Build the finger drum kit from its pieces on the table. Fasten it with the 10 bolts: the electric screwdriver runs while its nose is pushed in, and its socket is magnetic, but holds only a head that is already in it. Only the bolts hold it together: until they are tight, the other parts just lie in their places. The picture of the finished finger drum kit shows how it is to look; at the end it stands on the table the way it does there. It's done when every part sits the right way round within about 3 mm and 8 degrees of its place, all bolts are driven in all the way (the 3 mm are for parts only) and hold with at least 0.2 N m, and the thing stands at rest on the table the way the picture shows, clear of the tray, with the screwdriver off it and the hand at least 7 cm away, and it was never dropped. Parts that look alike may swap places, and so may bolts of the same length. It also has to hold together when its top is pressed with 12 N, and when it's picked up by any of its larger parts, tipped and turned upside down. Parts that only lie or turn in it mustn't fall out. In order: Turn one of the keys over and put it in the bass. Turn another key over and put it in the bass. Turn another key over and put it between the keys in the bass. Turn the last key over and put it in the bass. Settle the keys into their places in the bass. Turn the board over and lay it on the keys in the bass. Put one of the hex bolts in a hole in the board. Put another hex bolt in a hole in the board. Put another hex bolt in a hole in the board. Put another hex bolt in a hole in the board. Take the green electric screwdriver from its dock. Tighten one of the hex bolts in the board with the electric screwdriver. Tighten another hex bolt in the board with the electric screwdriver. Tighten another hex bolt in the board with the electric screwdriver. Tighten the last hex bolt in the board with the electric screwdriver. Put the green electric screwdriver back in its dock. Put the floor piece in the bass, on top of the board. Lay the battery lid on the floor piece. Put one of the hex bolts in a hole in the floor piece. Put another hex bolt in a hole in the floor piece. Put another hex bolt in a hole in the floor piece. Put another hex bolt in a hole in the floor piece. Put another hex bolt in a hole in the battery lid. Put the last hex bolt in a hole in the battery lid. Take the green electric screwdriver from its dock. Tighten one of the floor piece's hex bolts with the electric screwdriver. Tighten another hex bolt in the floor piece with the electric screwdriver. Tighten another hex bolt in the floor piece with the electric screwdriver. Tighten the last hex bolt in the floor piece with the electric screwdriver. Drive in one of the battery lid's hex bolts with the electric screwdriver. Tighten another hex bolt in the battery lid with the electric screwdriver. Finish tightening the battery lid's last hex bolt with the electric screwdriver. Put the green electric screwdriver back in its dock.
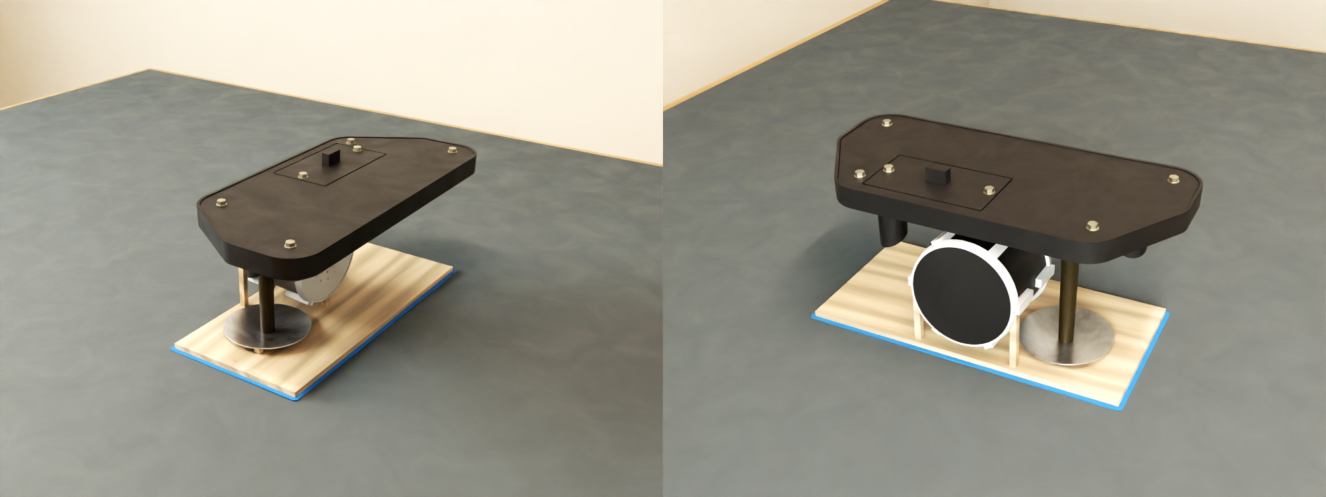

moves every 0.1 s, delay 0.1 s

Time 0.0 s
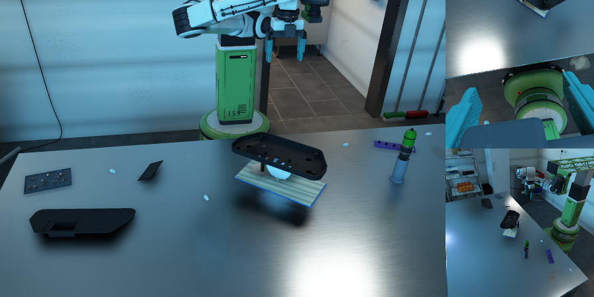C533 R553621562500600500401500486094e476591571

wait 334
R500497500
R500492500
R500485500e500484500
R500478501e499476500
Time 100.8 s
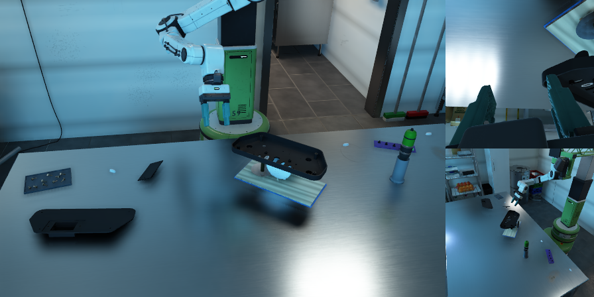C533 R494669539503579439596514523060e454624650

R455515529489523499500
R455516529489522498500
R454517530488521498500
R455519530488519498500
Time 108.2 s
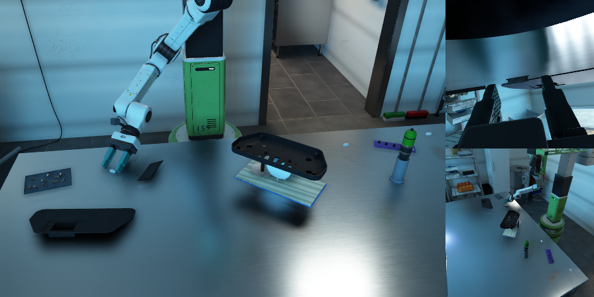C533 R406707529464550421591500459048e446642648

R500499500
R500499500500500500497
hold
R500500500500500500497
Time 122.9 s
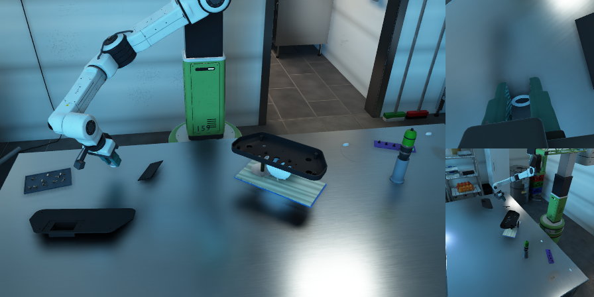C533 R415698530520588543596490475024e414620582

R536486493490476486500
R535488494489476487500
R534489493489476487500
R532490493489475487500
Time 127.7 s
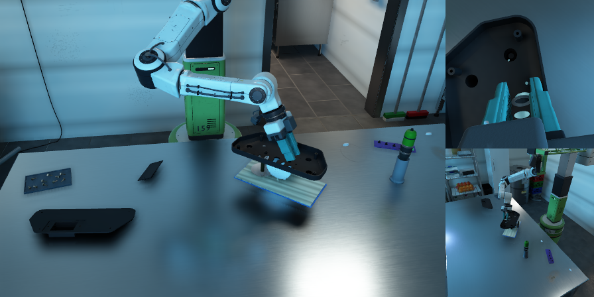C533 R557673499542587473445501416024e451614529

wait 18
R501503500
R502507501500500501500
R502511501
R501512500e503500497
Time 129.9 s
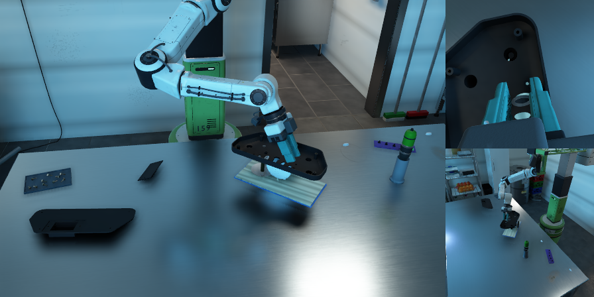C533 R558676499541587473445500416024e452615528

R500512500e502496496
R500511501e502495496
R500508500
hold
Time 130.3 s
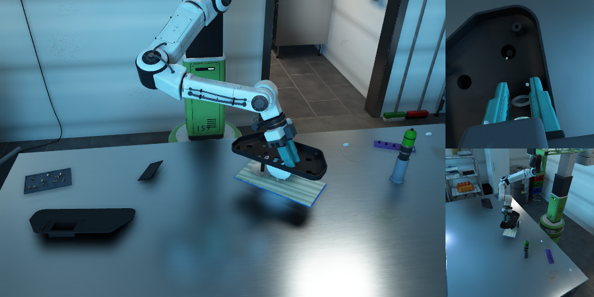C533 R558681499541587473445500416024e453614527

hold
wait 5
R500501501
R500502501
R500502500
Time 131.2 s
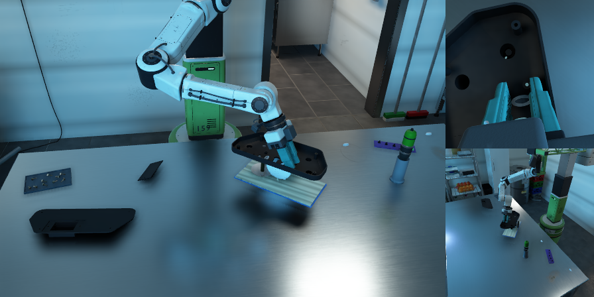C533 R558681499541587473445500416024e453614527

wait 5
R499500500500500500504
hold
hold
hold
hold
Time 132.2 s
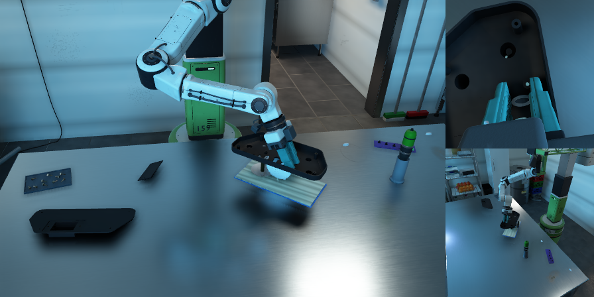C533 R558681499542587473446500416028e453614527

hold
hold
hold
hold
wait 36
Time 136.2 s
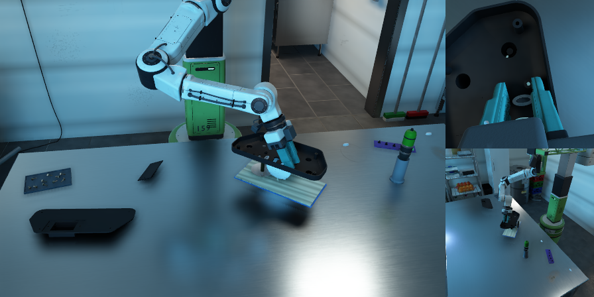C533 R558681499542587473446501416027e453614527

hold
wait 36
R499500499
R499495499
R500489499
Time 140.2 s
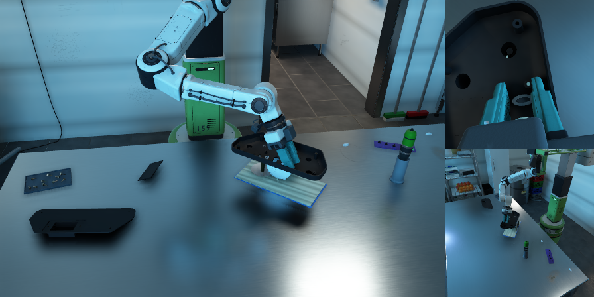C533 R558681499542587473445500416028e453614527

R504481500500503500500
R511476503501506499505
R524477507503512496500
R536481510505519494510
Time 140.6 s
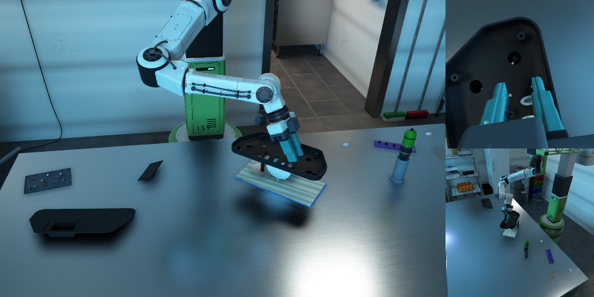C533 R565671501541586470435505424031e456612524

R543485512506524492500e540522493
R544487512506526491506
R542489513506527490500
R539491513506527489503e543524503
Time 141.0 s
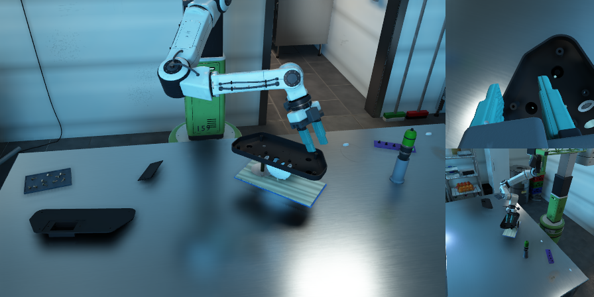C533 R583666506540584463413521455045e474621522

R536492513506526489500
R534493512506526488504
R532495512506526487500e537522512
R530498512506526487503
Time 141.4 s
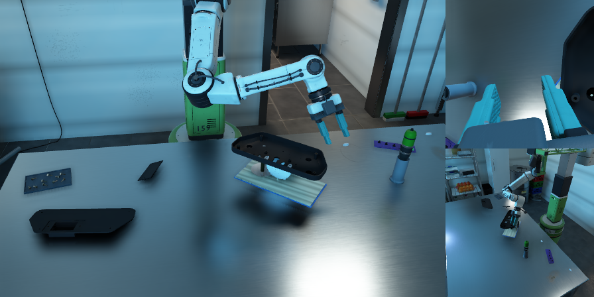C533 R595664510539581457408538488049e491630525

R528502513505526487500e533515511
R527504513505525486503e531502503
R525506514505525486500e529492497
R524507514505525485503e529488495
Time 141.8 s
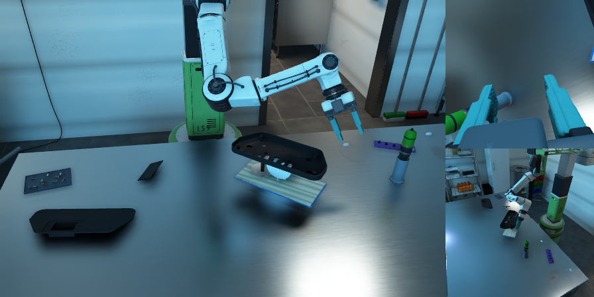C533 R608666517536577448422556529058e504632527

R522508516505524484500e528489497
R520507515505524484500e528489498
R518508516506524483500e527490500
R517509517505523483500e528488500
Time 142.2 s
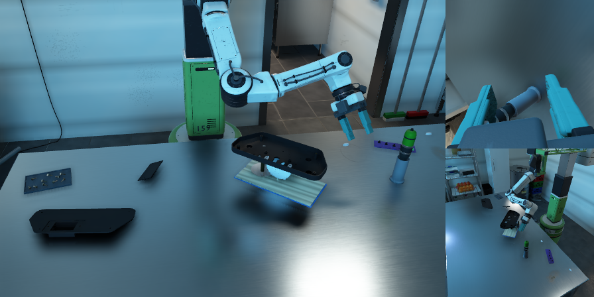C533 R616669522535574442448567553058e516628527

R515508517505523483500e530483499
R514508518505523482505e531481500
R512509518505523481500e531482503
R510510519505522481500e531485506
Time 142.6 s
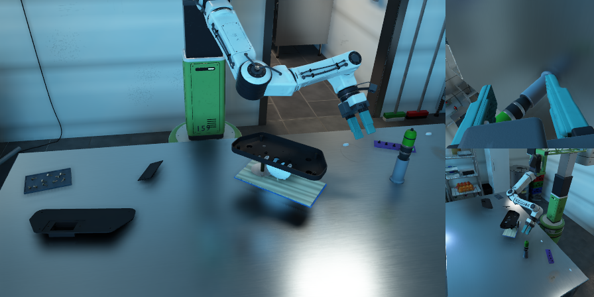C533 R622673530533569436487571569058e529621527

R509510520504522481500e531488509
R508511522504522481505e531491512
R506511523504521480497e529493514
R504512524504521479500e527495516
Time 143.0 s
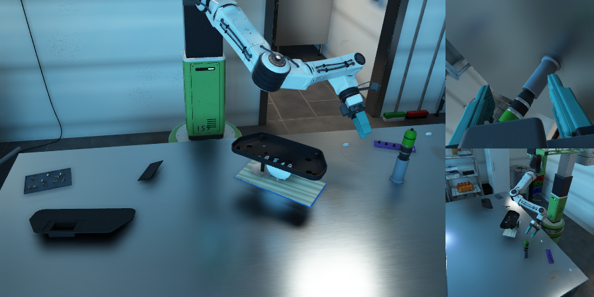C533 R625678539531564430529564571063e542617532

R502512525504521479500e527497519
R501513527504520479507e526500521
R499514529503520478500e525503524
R498515532503519478500e525506527
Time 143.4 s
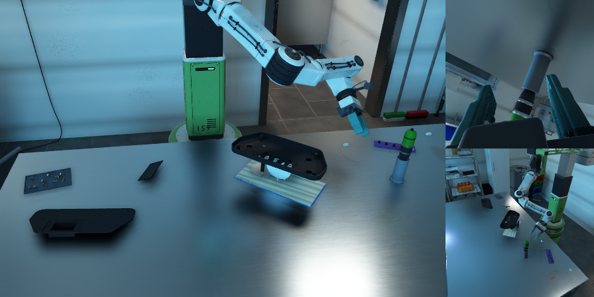C533 R625684552528558423570542557060e553616541

R498517535503519478500e524508531
R496518536503519478500e523509534
R495518536503517478500e521508535
R494518535502515480500e519508536
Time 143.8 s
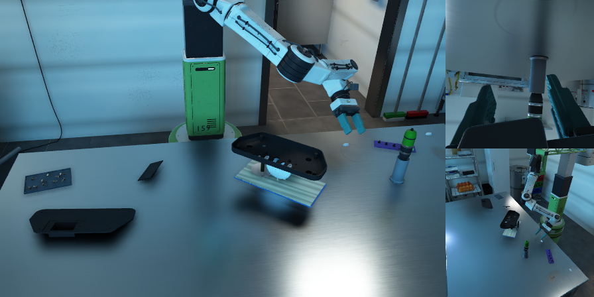C533 R624691565525553419590517540060e563620555

R495519529501512484500e515508533
R497520522501508489500e511508528
R498517512501504494500e507505519
R500513505
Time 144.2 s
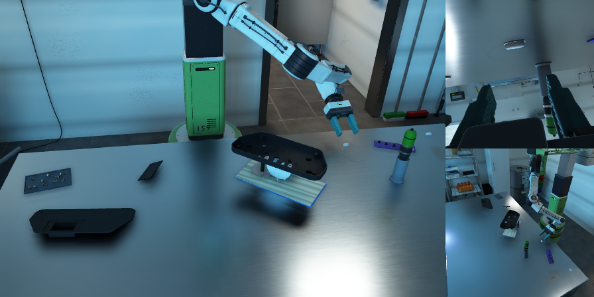C533 R622700574524550417596500528060e568623567

R500507501
R500503501
hold
hold
hold
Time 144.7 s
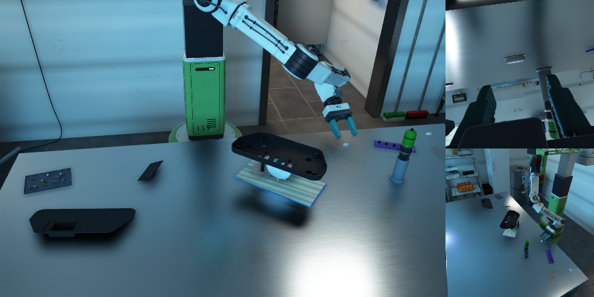C533 R622701575524550417596500528060e568624568

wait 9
R500502499500501500497e503498502
R501506496
R502509494500501500500e503499505
R501510495500501500500
